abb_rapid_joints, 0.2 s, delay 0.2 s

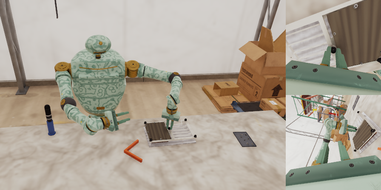R joints 82 -5 -50 39 -75 92 -46, 579 147 240, -36 93 0, 39 15 -91, 28. L joints 75 74 -65 100 -131 107 -40, 486 440 68, 1 -1 -100, -50 -87 1, 15. Torso joints 211. Base. Camera 1696 5 1013, -85 17 -49, 18 98 4
T_ROB_R: MoveAbsJ [82.2,-5.3,-49.7,39.2,-75.1,92.4,-46.2], vmax, fine, tool0;
T_ROB_R: g_MoveTo 28.2;
T_ROB_L: MoveAbsJ [75.2,74.3,-64.6,100.3,-131.4,106.9,-39.7], vmax, fine, tool0;
T_ROB_L: g_MoveTo 15.1;
Set_torso [211.2];
Set_base [0.0,0.0,0.0];

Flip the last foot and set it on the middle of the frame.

T_ROB_L: MoveAbsJ [74.9,74.3,-64.5,100.3,-131.2,106.4,-39.5], vmax, fine, tool0;
T_ROB_L: g_MoveTo 0.0;
